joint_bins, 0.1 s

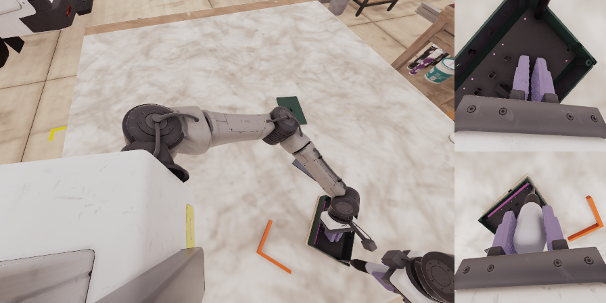R joints 101 23 -110 95 90 -82 -47, 553 -107 985, 9 -20 -98, -89 -46 1, 34. L joints 64 19 -90 75 96 -46 133, 553 -32 808, -2 -62 -78, -100 3 1, 9. Torso joints 330. Base. Camera 168 60 1457, 5 42 -91, 99 -12 0

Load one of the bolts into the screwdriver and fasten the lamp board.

127 128 128 128 127 128 128 37 128 128 128 128 128 128 128 25 128 128 128 128
